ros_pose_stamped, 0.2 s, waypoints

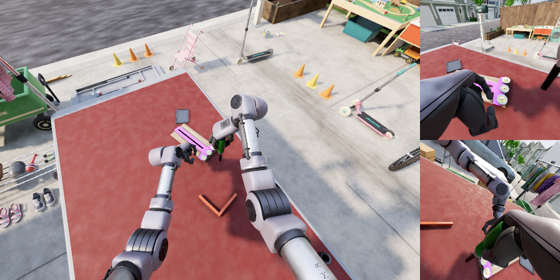R 602 -49 990, -4 0 -100, -12 99 0, 20, tips 15 31 124, 22 67 125, 5 66 126, -12 43 56, -28 40 51. L 621 79 834, -12 -49 -86, -99 10 9, 5, tips 16 -32 108, 22 -61 110, 5 -44 74, -11 -40 66, -27 -38 59. Base. Head 0 58. Camera 230 0 1628, 53 0 -85, 0 -100 0
right_pose: {position: {x: 0.6015, y: -0.0494, z: 0.9897}, orientation: {x: 0.061, y: -0.998, z: 0.000, w: 0.021}}
right_gripper: {position: 0.0204}
right_thumb: {thumb_x: 0.0151, thumb_y: 0.0314, thumb_z: 0.1240}
right_index: {index_x: 0.0223, index_y: 0.0671, index_z: 0.1255}
right_middle: {middle_x: 0.0050, middle_y: 0.0665, middle_z: 0.1255}
right_ring: {ring_x: -0.0118, ring_y: 0.0426, ring_z: 0.0557}
right_little: {little_x: -0.0278, little_y: 0.0403, little_z: 0.0506}
left_pose: {position: {x: 0.6215, y: 0.0791, z: 0.8344}, orientation: {x: 0.656, y: -0.707, z: 0.144, w: 0.221}}
left_gripper: {position: 0.0052}
left_thumb: {thumb_x: 0.0159, thumb_y: -0.0320, thumb_z: 0.1082}
left_index: {index_x: 0.0221, index_y: -0.0608, index_z: 0.1095}
left_middle: {middle_x: 0.0050, middle_y: -0.0435, middle_z: 0.0740}
left_ring: {ring_x: -0.0113, ring_y: -0.0399, ring_z: 0.0658}
left_little: {little_x: -0.0270, little_y: -0.0376, little_z: 0.0592}
base: {forward: 0.0000, left: 0.0000, turn_left: 0.000}
head: {pan: -0.001, tilt: 1.012}

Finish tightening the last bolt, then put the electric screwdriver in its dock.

right_pose: {position: {x: 0.6001, y: -0.0499, z: 0.9899}, orientation: {x: 0.061, y: -0.998, z: 0.000, w: 0.021}}
right_gripper: {position: 0.0052}
right_thumb: {thumb_x: 0.0186, thumb_y: 0.0574, thumb_z: 0.1140}
right_index: {index_x: 0.0213, index_y: 0.0541, index_z: 0.1216}
right_middle: {middle_x: 0.0050, middle_y: 0.0517, middle_z: 0.1194}
right_ring: {ring_x: -0.0117, ring_y: 0.0426, ring_z: 0.0556}
right_little: {little_x: -0.0278, little_y: 0.0403, little_z: 0.0505}
left_pose: {position: {x: 0.6197, y: 0.0784, z: 0.8334}, orientation: {x: 0.656, y: -0.707, z: 0.144, w: 0.222}}
left_gripper: {position: 0.0056}
left_thumb: {thumb_x: 0.0159, thumb_y: -0.0319, thumb_z: 0.1083}
left_index: {index_x: 0.0225, index_y: -0.0610, index_z: 0.1103}
left_middle: {middle_x: 0.0050, middle_y: -0.0435, middle_z: 0.0741}
left_ring: {ring_x: -0.0114, ring_y: -0.0399, ring_z: 0.0658}
left_little: {little_x: -0.0271, little_y: -0.0376, little_z: 0.0593}
base: {forward: -0.0542, left: -0.0184, turn_left: 0.008}
head: {pan: 0.001, tilt: 1.012}
